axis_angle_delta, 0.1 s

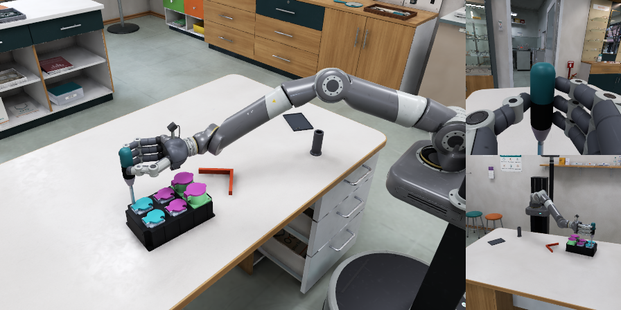R 710 706 234, 30 95 0, 95 -30 0, 30, tips 0 -29 176, 30 23 178, 0 24 177, -30 24 178. Base. Camera -129 1197 915, 55 -61 -57, -74 -67 1

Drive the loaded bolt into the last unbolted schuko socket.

position: 0.2 -0.1 0.0; rotation: 0.56 0.82 0.14 0.3; gripper: 1.5; thumb: 0.0 2.3 -0.8; index: 0.0 -1.4 -0.5; middle: 0.0 -1.2 -0.4; ring: 0.0 -1.3 -0.5
base: 0.0 0.0 0.0
